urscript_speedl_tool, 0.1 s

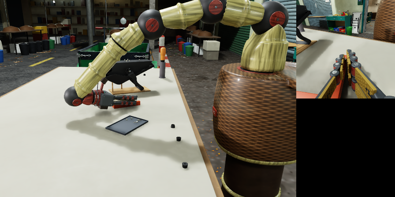R -70 367 1087, 80 23 55, 57 0 -82, 6. Base. Camera 400, 0 31 95, 100 -1 0

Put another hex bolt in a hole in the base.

speedl(in_tool([0.031, -0.006, -0.006, 0.00, 0.00, 0.00]), a=5)
rq_move(255)
set_base([0.000, 0.000, 0.00])
